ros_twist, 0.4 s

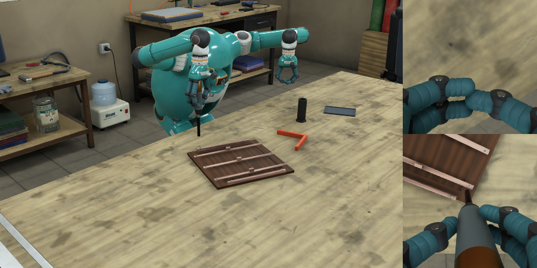R 508 -474 239, 0 -4 -100, 8 -100 4, 20, tips 0 -19 144, 12 17 147, -12 20 147. L 398 229 123, 0 1 -100, -66 -75 -1, 0, tips 0 5 129, 12 -4 130, -12 -4 131. Base. Camera 1650 -1555 813, -66 63 -41, 69 72 -1

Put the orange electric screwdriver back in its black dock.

right_twist: {linear: {x: 0.001, y: 0.001, z: 0.001}, angular: {x: 0.00, y: 0.00, z: 0.00}}
right_gripper: {position: 0.005}
right_thumb: {thumb_x: 0.000, thumb_y: 0.000, thumb_z: 0.000}
right_index: {index_x: 0.000, index_y: 0.000, index_z: 0.000}
right_middle: {middle_x: 0.000, middle_y: 0.000, middle_z: 0.000}
left_twist: {linear: {x: 0.000, y: 0.000, z: 0.000}, angular: {x: 0.00, y: 0.00, z: 0.00}}
left_gripper: {position: 0.000}
left_thumb: {thumb_x: 0.000, thumb_y: 0.000, thumb_z: 0.000}
left_index: {index_x: 0.000, index_y: 0.000, index_z: 0.000}
left_middle: {middle_x: 0.000, middle_y: 0.000, middle_z: 0.000}
cmd_vel: {linear: {x: 0.138, y: 0.124}, angular: {z: -0.015}}
